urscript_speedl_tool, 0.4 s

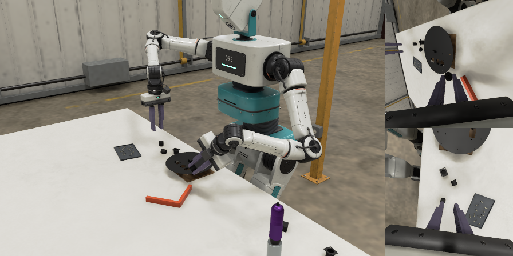R -173 645 1602, 0 100 -1, -83 0 -56, 30. L -4 667 1239, -50 72 48, 52 69 -49, 21. Base. Camera 751, -1 38 93, 100 2 0

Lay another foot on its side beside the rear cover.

speedl(in_tool([-0.039, 0.000, -0.002, 0.00, 0.00, 0.00]), a=5) # right
rq_move(196) # right
speedl(in_tool([0.031, -0.164, 0.160, 0.03, 0.13, 1.47]), a=5) # left
rq_move(255) # left
set_base([0.000, 0.000, 0.000])
